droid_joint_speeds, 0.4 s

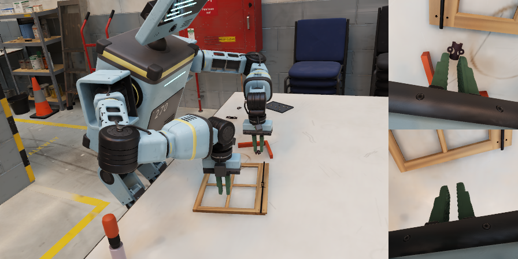R joints 114 56 -103 121 -97 79 -36, 421 -251 113, 0 0 -100, 98 20 0, 13. L joints 102 36 -97 112 -106 81 -6, 426 135 55, -1 1 -100, -100 -9 0, 15. Torso joints 420. Base. Camera 775 -1096 755, -41 81 -42, 91 41 -11

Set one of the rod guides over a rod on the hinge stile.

[0.00, 0.00, 0.00, 0.00, 0.00, 0.00, 0.00, 0.88, -0.06, -0.28, 0.04, -0.37, 0.01, -0.01, 0.13, 0.91, 0.000, 0.000, 0.000, 0.000]
